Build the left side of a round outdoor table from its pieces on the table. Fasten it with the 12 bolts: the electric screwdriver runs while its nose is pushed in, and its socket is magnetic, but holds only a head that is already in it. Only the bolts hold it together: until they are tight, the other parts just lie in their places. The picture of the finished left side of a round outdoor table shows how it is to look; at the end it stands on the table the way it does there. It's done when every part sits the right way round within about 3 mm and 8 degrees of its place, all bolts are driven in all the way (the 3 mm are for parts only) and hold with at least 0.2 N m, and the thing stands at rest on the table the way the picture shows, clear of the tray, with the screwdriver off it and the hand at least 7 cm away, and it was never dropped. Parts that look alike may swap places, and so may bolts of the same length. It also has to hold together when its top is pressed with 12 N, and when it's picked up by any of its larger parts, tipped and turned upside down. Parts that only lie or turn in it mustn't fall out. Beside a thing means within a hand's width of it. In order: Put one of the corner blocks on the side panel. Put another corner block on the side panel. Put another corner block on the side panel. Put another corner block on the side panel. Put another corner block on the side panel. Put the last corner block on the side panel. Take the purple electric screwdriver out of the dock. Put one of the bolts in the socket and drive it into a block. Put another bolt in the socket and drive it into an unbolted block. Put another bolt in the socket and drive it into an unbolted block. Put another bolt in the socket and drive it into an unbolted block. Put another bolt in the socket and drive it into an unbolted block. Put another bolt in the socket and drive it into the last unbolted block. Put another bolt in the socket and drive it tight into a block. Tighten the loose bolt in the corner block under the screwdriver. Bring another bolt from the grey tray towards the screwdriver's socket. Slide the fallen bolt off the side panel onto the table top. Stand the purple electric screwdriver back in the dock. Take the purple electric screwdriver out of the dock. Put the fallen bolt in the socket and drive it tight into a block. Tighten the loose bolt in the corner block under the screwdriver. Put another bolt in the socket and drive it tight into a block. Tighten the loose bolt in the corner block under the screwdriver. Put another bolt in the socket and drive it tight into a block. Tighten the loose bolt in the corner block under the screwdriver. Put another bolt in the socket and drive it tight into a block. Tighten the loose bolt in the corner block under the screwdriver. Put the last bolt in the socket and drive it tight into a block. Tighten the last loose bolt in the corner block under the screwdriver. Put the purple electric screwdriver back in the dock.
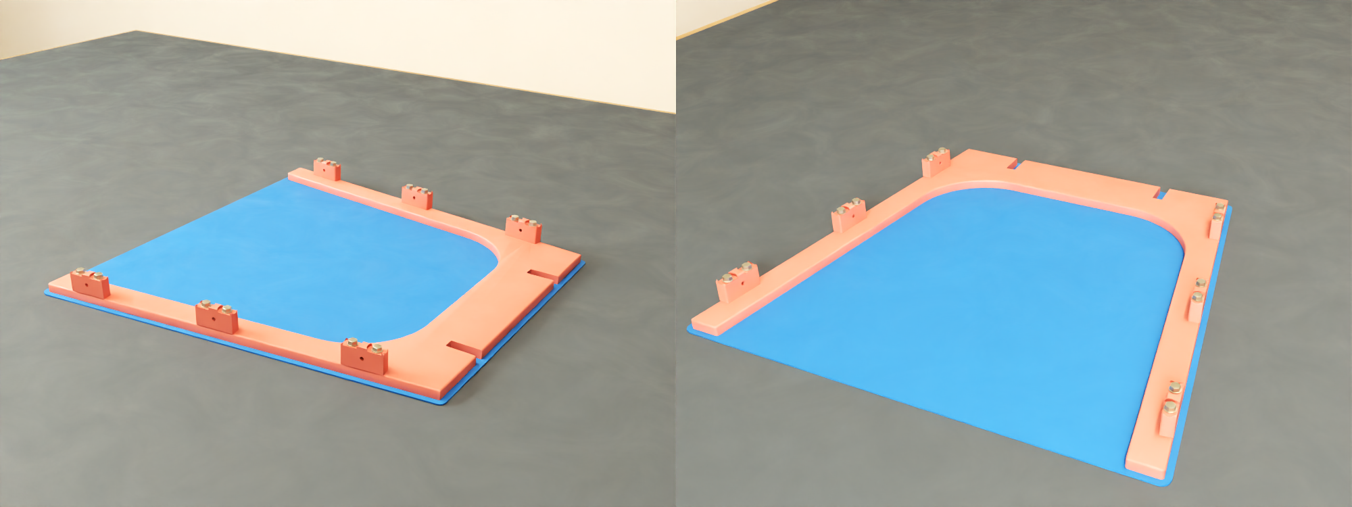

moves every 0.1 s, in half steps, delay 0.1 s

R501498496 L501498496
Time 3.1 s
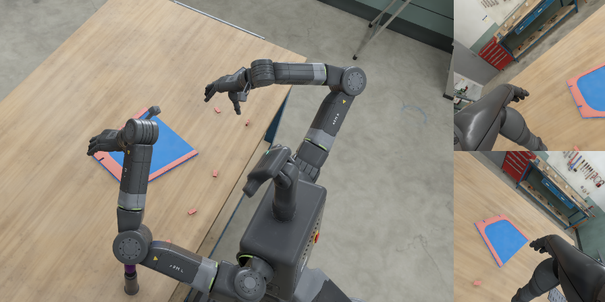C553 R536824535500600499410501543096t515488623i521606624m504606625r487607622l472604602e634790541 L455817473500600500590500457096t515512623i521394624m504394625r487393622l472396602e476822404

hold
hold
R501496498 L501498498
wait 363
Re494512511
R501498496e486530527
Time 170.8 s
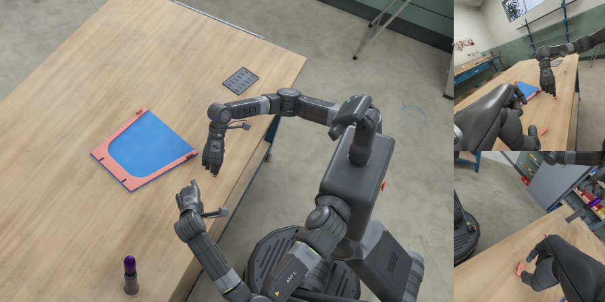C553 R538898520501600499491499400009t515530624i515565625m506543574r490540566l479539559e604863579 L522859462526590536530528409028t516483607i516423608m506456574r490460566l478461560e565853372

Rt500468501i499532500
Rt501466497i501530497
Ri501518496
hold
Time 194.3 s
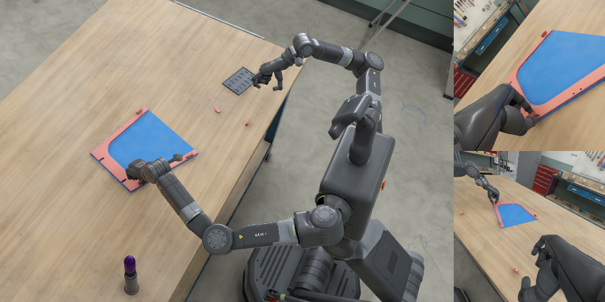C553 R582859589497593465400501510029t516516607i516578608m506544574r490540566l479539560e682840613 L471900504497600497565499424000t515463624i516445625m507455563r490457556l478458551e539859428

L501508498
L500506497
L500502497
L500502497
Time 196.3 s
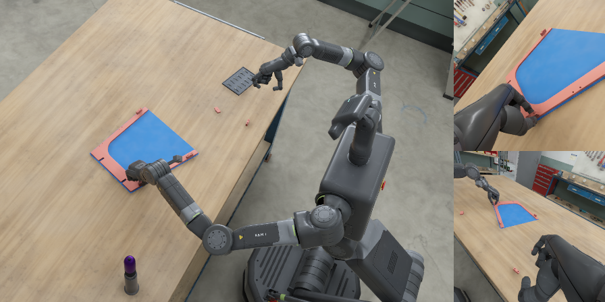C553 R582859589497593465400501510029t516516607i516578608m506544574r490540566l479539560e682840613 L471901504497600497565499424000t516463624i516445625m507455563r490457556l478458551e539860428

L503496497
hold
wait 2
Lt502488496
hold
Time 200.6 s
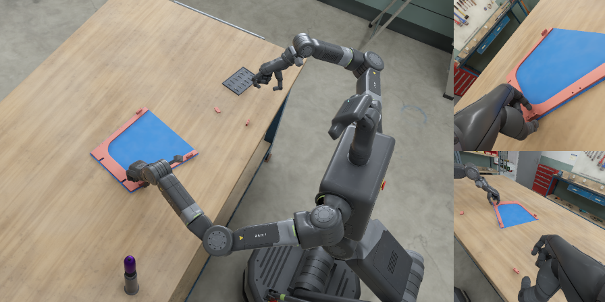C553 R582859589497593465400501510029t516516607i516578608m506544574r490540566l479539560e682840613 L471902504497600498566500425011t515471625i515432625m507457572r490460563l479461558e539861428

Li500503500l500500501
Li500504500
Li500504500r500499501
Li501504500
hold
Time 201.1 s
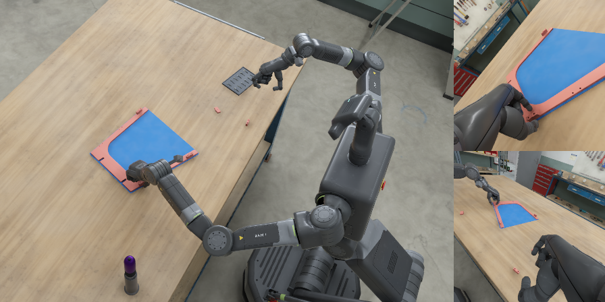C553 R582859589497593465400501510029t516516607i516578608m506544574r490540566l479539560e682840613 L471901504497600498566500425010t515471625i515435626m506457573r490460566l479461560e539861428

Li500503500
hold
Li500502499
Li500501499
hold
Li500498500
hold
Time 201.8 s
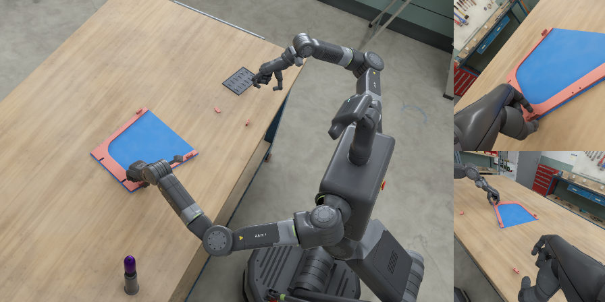C553 R582859589497593465400501510029t516516607i516578608m506544574r490540566l479539560e682840613 L471902504497600497566500425008t515471625i516438625m506457574r490460566l479461560e539861428

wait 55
L500494497
R501502496505494504500 L500484497
R499510494509488505500 L502468494500498497500
R498518493515482510500 L512452489502494491500
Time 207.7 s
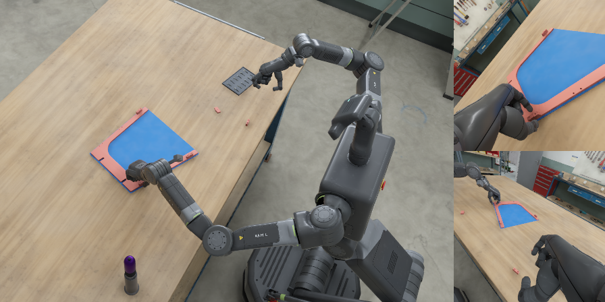C553 R582859589497594466400499507029t516516607i516578608m506544574r490540566l479539560e682840613 L471900504497600497566500425009t515471625i516437625m506457574r490460566l479461560e539860428

R494526492521474512500 L522440479505488484500
R492532491527466517500 L538438463511476470500
R490536490530460520500 L550444448514468460500
R490540490534458522500 L558452439517464454500
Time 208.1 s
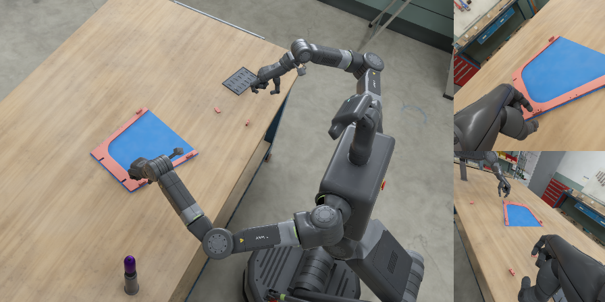C553 R580865588493598480401490487029t516516607i516578608m506544574r490540566l479539560e682841613 L477889499511599503574494433009t515471625i516437625m506457574r490460566l479461560e538857424

R490542490534458522500 L560454436516462451500
R490542490534458522500 L563456435516462451500
R490542490534458522500 L563458438516462451500e517496434
R492544488534458522500 L563460438516464451500
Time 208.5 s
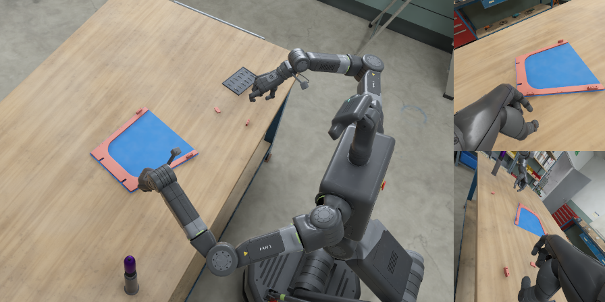C553 R578874587481598499412482456029t516516607i516578608m506544574r490540566l479539560e683843612 L490880488538590521584475452009t515471625i516437625m506457574r490460566l479461560e540857412

R492544488534458522500 L566458438516464451500
R493544489534458522500 L566460438516462451500
R494542492534458522500 L566460438516462451500
R494542492535458521500 L567462436516462451500
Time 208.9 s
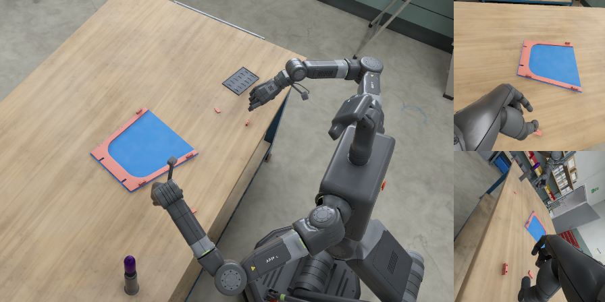C553 R575883586465593513431484429029t516516607i516578608m506544574r490540566l479539560e683845612 L503871477556571543583453470009t515471625i516437625m506457574r490460566l479461560e546856397

R492542494533460519500 L566462438515464453500
R494540495529462518500 L560466443514468457500
R495534496526468516500 L549468452513474462500
R497526497520476514500 L539476465511480470500e540474448
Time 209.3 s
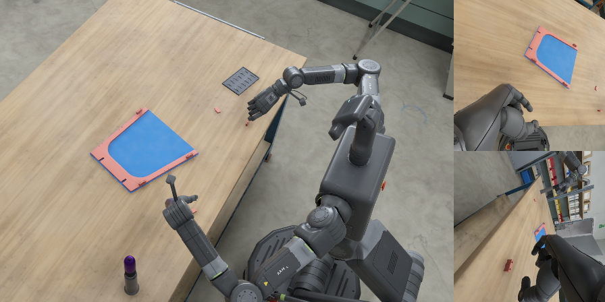C553 R573891585448583520454493411029t516516607i516578608m506544574r490540566l479539560e683848611 L515864466561548563571432483009t515471625i516437625m506457574r490460566l479461560e555855382

R497518497514482509500 L530482476508484478500
R500510497508488506500 L521488484506490487500
R500504497505492504500 L512492489504494493500
R500500500503496503500 L507494495501498496500
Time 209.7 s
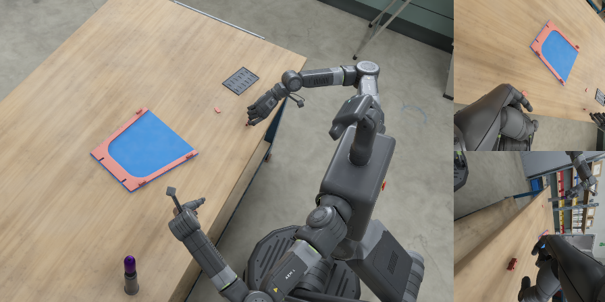C553 R572895584441578521465499406029t516516607i516578608m506544574r490540566l479539560e683850611 L521860462560536571563424486009t515471625i516437625m506457574r490460566l479461560e562850373

R500498500 L504496498
hold
hold
L501498498
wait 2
L503498500500498500500
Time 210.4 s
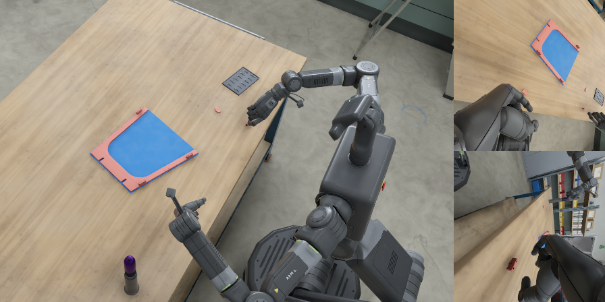C553 R572895584440577521466499406029t516516607i516578608m506544574r490540566l479539560e682851611 L521860461560535571562423486009t515471625i516437625m506457574r490460566l479461560e563849372

hold
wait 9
Rt501499503i499502504
Rt502493511i498511513
Rt500483516i498521516
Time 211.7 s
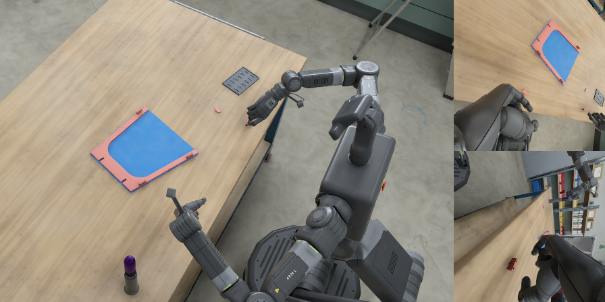C553 R572895584440577521466499406029t516516607i516578608m506544574r490540566l479539560e682851611 L521860461560535572562423486009t515471625i516437625m506457574r490460566l479461560e563849372

Rt498475513i500523511
Rt499480506i501513504
Rt501489501i502507500
Rt500495499i501502499
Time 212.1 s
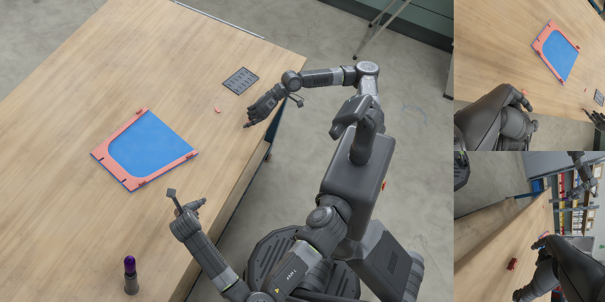C553 R572895584440577521466499406062t515495624i514602624m506544574r490540566l479539560e682851611 L521860461560535572562423486009t515471625i516437625m506457574r490460566l479461560e563849372

hold
hold
Rt499501500i499499500
R501502498t499507501i499495500
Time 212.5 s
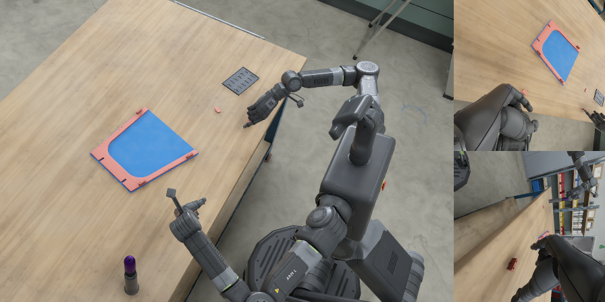C553 R572895584440577521466499406070t515488623i516602625m506544574r490540566l479539560e682851611 L521860461560535572562423486009t515471625i516437625m506457574r490460566l479461560e563849372

R503506500t500511501i500490500
R504510501502502501500t500514501
R504510501t500513500
R504510501t500513500i500494499
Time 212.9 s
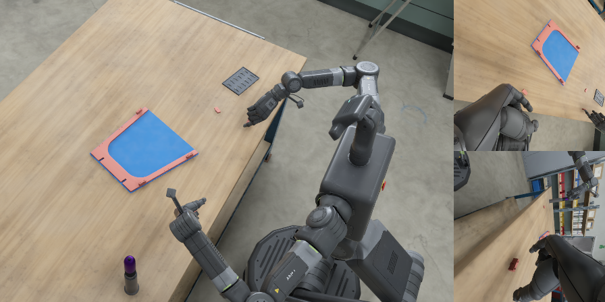C553 R572896584440577521466500406054t515498624i515591626m506544574r490540566l479539560e683851611 L521860461560535572562423486009t515471625i516437625m506457574r490460566l479461560e563849372

R503512500t500513500i500489500
R503512500t500513500i500488500
R501510498t500510500i500488500
R500508500t500502500i500497500l500500499
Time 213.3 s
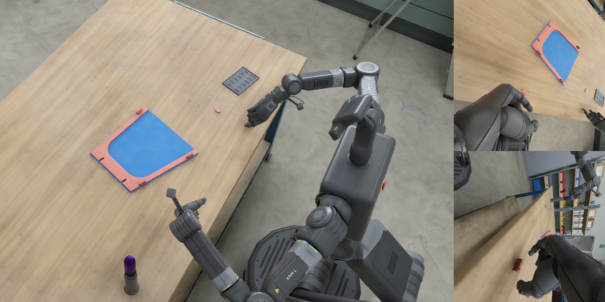C553 R573898584440577522465500406036t515512624i515583626m506544574r490540566l479539560e683851611 L521860461560535572562423486009t515471625i516437625m506457574r490460566l479461560e563849372

R501510498t500506499i500493499m500500498r500500498l500500498
R501510498t501511498i501490498m500500497r500500497l500500497
R501510498i501489498m500500497r500500497l501500497
R500510500t501509499i501491499m500500497r500500497
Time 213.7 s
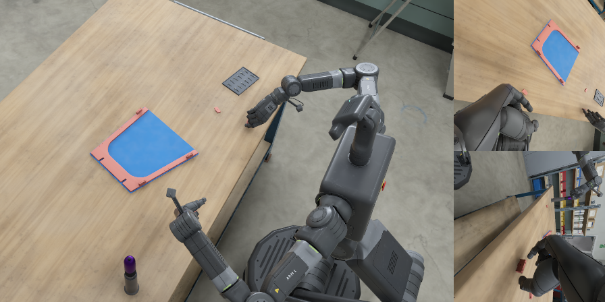C553 R573901584440577522465500406021t515522624i516572625m506544573r490540564l479539558e683852611 L521860461560535572562423486009t515471625i516437625m506457574r490460566l479461560e563849372

R503510500t499494502i499506502m500500502r500500502l500500502
R503510500t500491502i499508502r500500502l500500502
R500494500t500491501i499508501m500500502r500501503
Rt500496500i499503500m500500502r500500502l500500501
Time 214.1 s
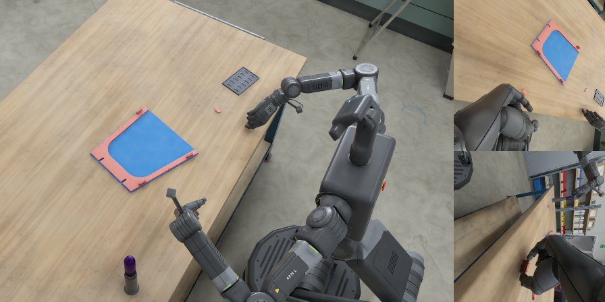C553 R573903584440577522465500406020t515523624i516571626m507543572r490540564l479539558e683853610 L521860461560535572562423486009t515471625i516437625m506457574r490460566l479461560e563849372

Rt500500499i499500500
Rt500502500i500499500
hold
Ri500499500
hold
R503500500
R503502500
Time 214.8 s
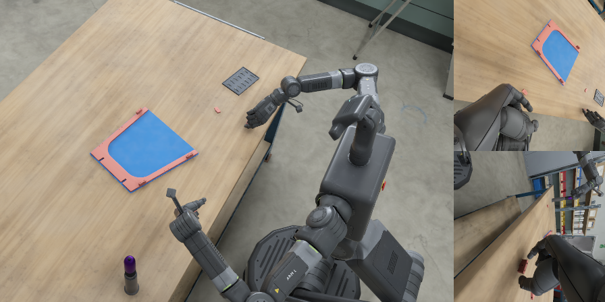C553 R572902584440577522465500406023t515520624i515574626m507543574r490540566l479539559e683853611 L521860461560535572562423486009t515471625i516437625m506457574r490460566l479461560e563849372

R503504500
R501504498
R501504498
R502502501
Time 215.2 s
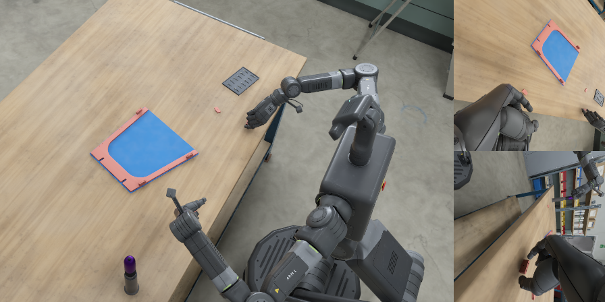C553 R573903584440577522465500406023t515520624i515574626m507543574r490540566l479539559e683853611 L521860461560535572562423486009t515471625i516437625m506457574r490460566l479461560e563849372

R502502501
hold
R500500500
hold
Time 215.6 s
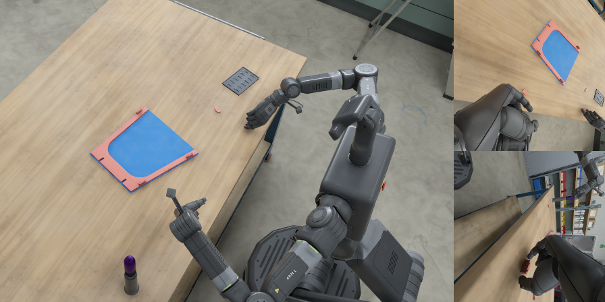C553 R573903584440577522465500406023t515520624i515574626m507543574r490540566l479539559e683853610 L521860461560535572562423486009t515471625i516437625m506457574r490460566l479461560e563849372

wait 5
Rt500504500i500494500
Rt500509500i501489500
Rt500502499i500496499
Rt500507499i501492498m500500498r500500499l500501499
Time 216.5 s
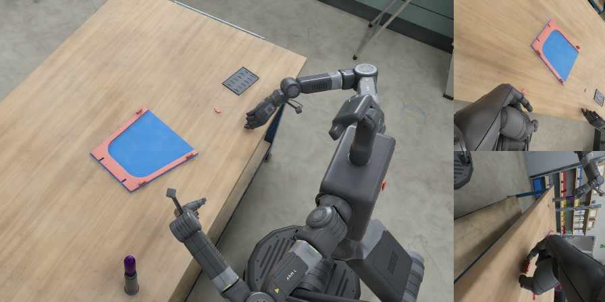C553 R572904584440577522465500406020t515522624i515571626m507543574r490540566l479539559e683853610 L521860461560535572562423486009t515471625i516437625m506457574r490460566l479461560e563849372

Rt501511498i501490497m500500497r500500497l500500497
Rt501513497i501489497l501500497
Rm500500497r500500497l501500497
Rt501511497m500500497r500500497l501501498
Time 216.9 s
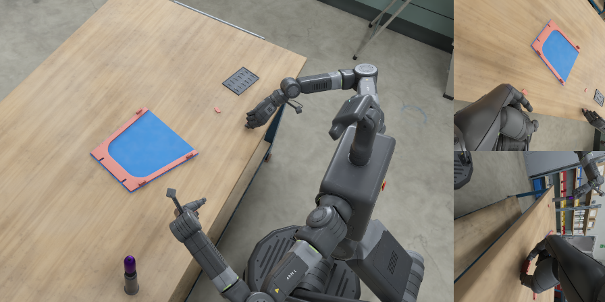C553 R572904584440577522465500406013t515527624i515566625m507543572r490540564l479539557e683853610 L521860461560535572562423486009t515471625i516437625m506457574r490460566l479461560e563849372

Rm500500497l500500498
Ri502489498m500500497r500500497l500500498
Rm500500497r500500497l500500498
Rt500510498m500500497l500501498
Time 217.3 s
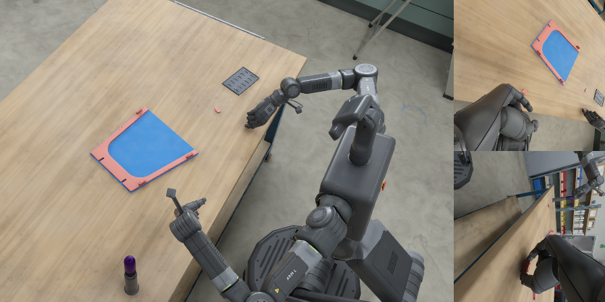C553 R572904584440577522465500406013t515527624i515566625m507544568r491540560l479539554e683853610 L521860461560535572562423486009t515471625i516437625m506457574r490460566l479461560e563849372

Rm500500497r500501498l500501498
Ri501489497m500500497
Rm500501498r499501498l500501499
R501494498t501511497m500501498 L503498503t500498499
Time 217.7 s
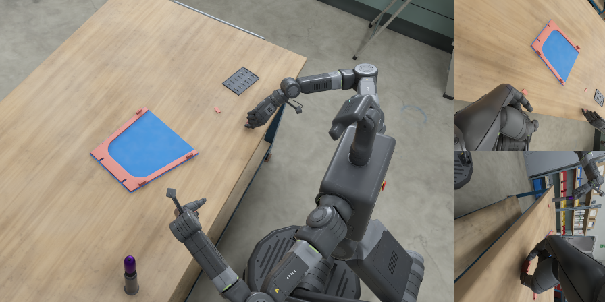C553 R572904584440577522465500406013t515527624i515566626m507544565r491541558l479540552e683853610 L521860461560535572562423486009t515471625i516437625m506457574r490460566l479461560e563849372

R503484500r499501499l500501499 L503496513501498496500t500494498i500503499r500500499l500500499
R500468500498502499500r500502499 L506496528504494493500t501490497i501507498m500500497r500500497l500500498
R497450495497504497500 L509494546506490487500t501489497i501509497l501500497
R489436486488508496500 L514494565507486482500m500500497r500500497l501499497
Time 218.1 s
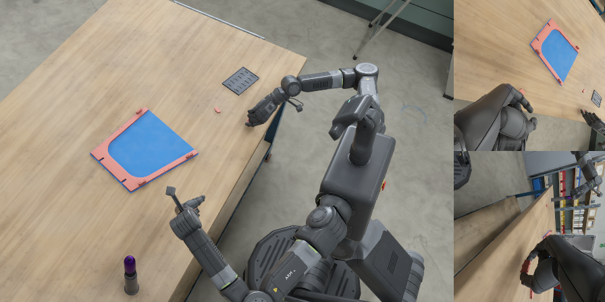C553 R572900584441577522465499406013t515527624i515566625m507545563r490542556l478541551e683852611 L522859465559532574560421487000t516464622i516441624m506457572r490460564l479461558e562850373

R477430471474516491500 L516490585508482478500t500496499i500503499m500500497r500500497
R465432454460526488500 L516488598509478474500t499510503i499493503m500500499r500500499
R457440445455530486500 L516486604510476472500m500500502r500499503l500500504
R457446442453532485500 L516486601510476472500i499493503m500500502r500500505
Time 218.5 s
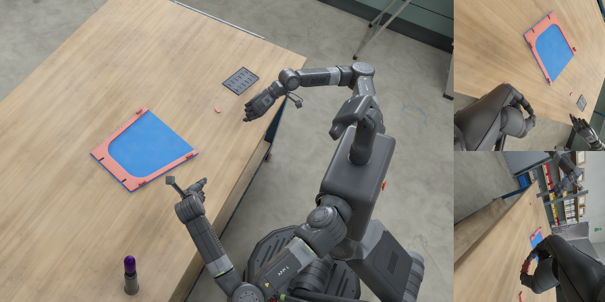C553 R567887577448585513452484413013t515527624i515566625m507545563r490543556l478541551e678853611 L524857483553519583548413489000t516463623i516442624m506457570r490460562l479460556e557856380

R457450445450532485500 L516486601511478470500i499497501m500500502r500500503l500501502
R457452445452532486500 L516486598511478473500m500500502r500501502l500500501
R459454446452532486500e446510497 L515486587509480476500
R461454443453532485500 L513488573508482481500m500500502
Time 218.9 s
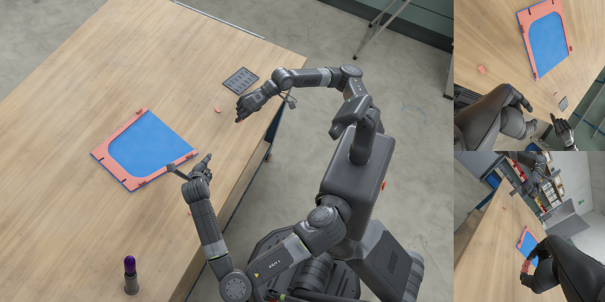C553 R559878566459591494433465434013t515527624i515566625m507545563r490543556l478541551e667857611 L526854503542504591532406489007t515469624i515437626m506457573r490460566l479461559e550861392

R461452440452532486500 L511490556505486484500
R461454440450532485500 L508492538504490488500
R459454443450532485500 L505496522504494493500
R459454443453532485500 L504496514
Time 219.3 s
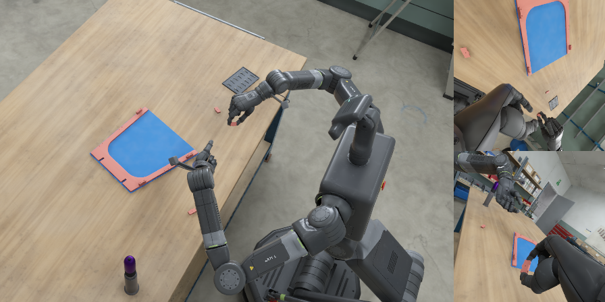C553 R551869554465589472417457464013t515527624i515566625m507545563r490543556l478541551e656859610 L528853514534496594523403488007t515469624i515437626m506457574r490460566l479461560e547864400

R459454443453532485500 L504498508501498498500
R460456444453532485500
R459458446450532485500 L503498503
R461460447452532486500
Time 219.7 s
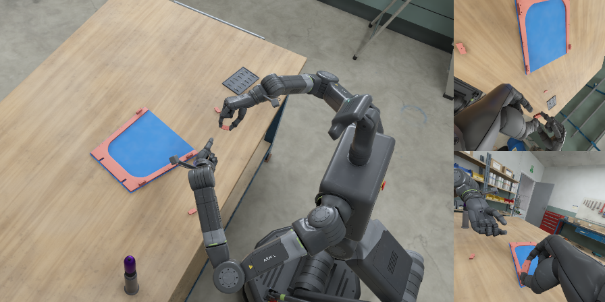C553 R542860542466581452408460497013t515527624i515566625m507545563r490543556l478541551e643863606 L528853515533495594522403487007t515469624i515437626m506457574r490460566l479461560e547864402

R465464451459528487500
R470468458465524489500
R480474468474518491500
R488480477481514495500
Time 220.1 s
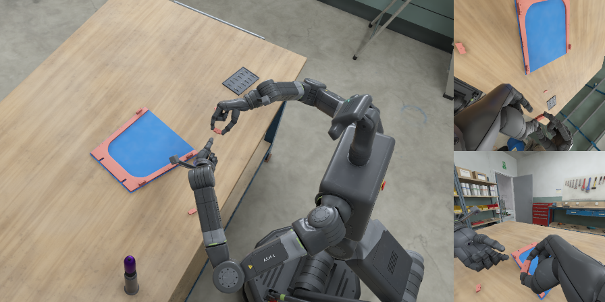C553 R535853533463569438407471523013t515527624i515566625m507545563r490543556l478541551e631868599 L528853516533495594522403487007t515469624i515437626m506457574r490460566l479461560e547864402

R494484485487510497500
R498490490
R499494494496502499500
hold
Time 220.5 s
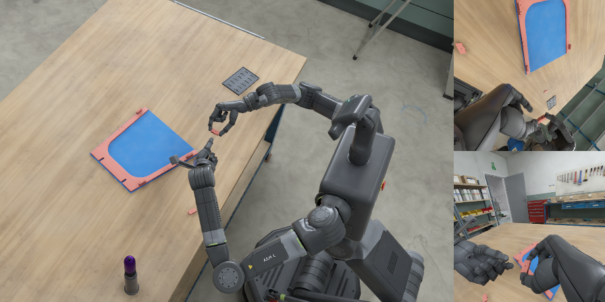C553 R533851530461565435408475531013t515527624i515566625m507545563r490543556l478541551e627869596 L528853516533495594522403487007t515469624i515437626m506457574r490460566l479461560e547864402

hold
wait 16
L505498509
L511498522500498497500
L514498530
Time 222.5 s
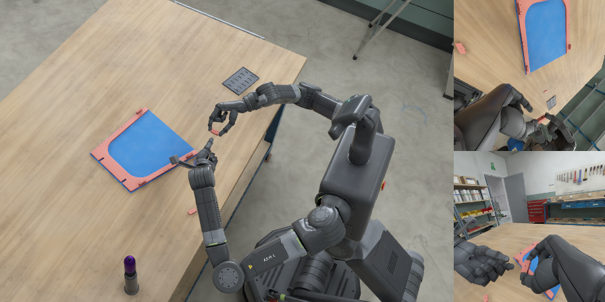C553 R533850529461564434408476531013t515527624i515566625m507545563r490543556l478541551e626869596 L528853516533495594522403487007t515469624i515437626m506457574r490460566l479461560e546864402

L514496530
L514496530
L513498529
L511498524500498500500
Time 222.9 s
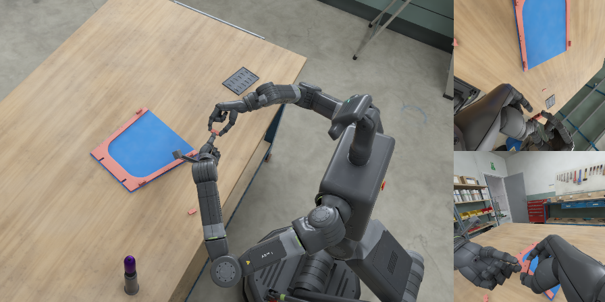C553 R533851530461564434408476531013t515527624i515566625m507545563r490543556l478541551e626869596 L530853522532495595521403488007t515469624i515437626m506457574r490460566l479461560e545865407

L507496516
L505494509
L505496504
hold
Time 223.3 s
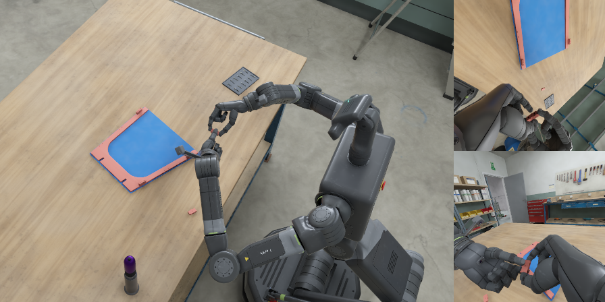C553 R533850530461564434408476531013t515527624i515566625m507545563r490543556l478541551e626869596 L532852526531495595521403488007t515469624i515437626m506457574r490460566l479461560e544865410

hold
L503498500
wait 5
Lt499498500i500503500
Lt500495500i501506500
hold
